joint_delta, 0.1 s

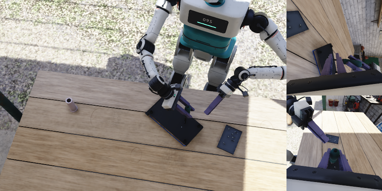R joints 62 7 -42 67 79 -83 -48, 559 80 226, -1 72 -70, 100 1 0, 31. L joints 34 61 -50 134 26 -54 -41, 504 159 191, 76 -35 -55, 50 -21 84, 15. Torso joints 367. Base. Camera 1207 166 1661, -40 -22 -89, -41 91 -4

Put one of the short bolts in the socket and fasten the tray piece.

R500500500501500500500490 L521500558495637426642495 B500500500
